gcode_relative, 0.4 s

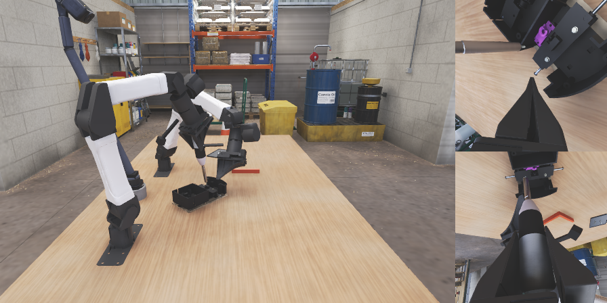R 262 -67 222, 36 42 -83, -76 65 0, 36. L 334 -15 89, -17 -57 -80, 28 75 -59, 0. Camera 368 -1014 498, 0 96 -30, 100 -1 -1

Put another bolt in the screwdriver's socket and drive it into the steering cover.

T1 G91 G1 X-0.4 Y0.2 Z-21.2 A-0.2 B0.4 C0.1 S26.1
T2 G91 G1 X4.0 Y7.8 Z-18.5 A0.2 B1.0 C0.8 S0.0
